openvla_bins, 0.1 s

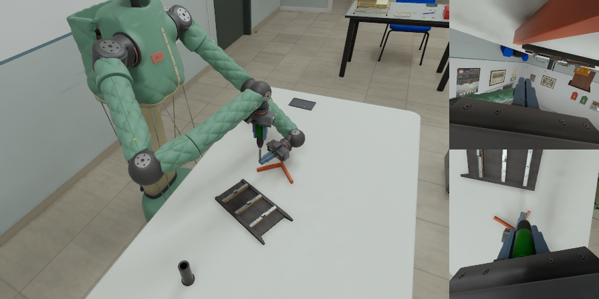R 151 -58 1240, 8 76 65, -88 -25 40, 31. L 172 55 1342, -82 52 -26, 54 52 -67, 1. Camera 1011, -8 -76 -65

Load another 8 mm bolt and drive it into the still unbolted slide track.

128 128 128 128 128 128 0 128 128 128 128 128 128 0
